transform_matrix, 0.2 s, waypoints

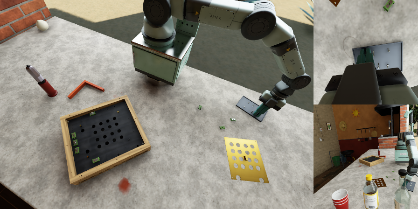R 14 586 19, 33 -9 -94, -27 -96 0, 6. Camera 604 231 644, -51 -19 -84, -44 89 6
matrix: 0.904 -0.271 0.330 0.014 -0.255 -0.962 -0.093 0.586 0.343 0.000 -0.939 0.019; gripper: 0.006

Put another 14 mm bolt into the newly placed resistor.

matrix: 0.930 -0.160 0.331 0.012 -0.152 -0.987 -0.052 0.590 0.335 -0.002 -0.942 0.031; gripper: 0.000
